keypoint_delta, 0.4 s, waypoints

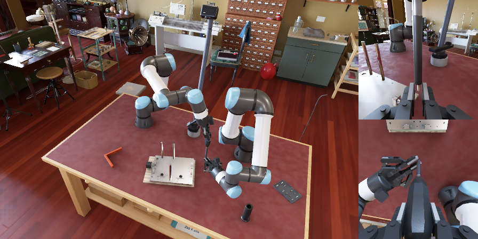R 184 918 1048, 33 94 -4, 9 1 100, 32. L 195 1110 1027, -42 13 90, 91 1 42, 10. Camera 1252, 1 61 79, 100 -2 0

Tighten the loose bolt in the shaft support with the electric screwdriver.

R499500499500499510499499491 L509502485
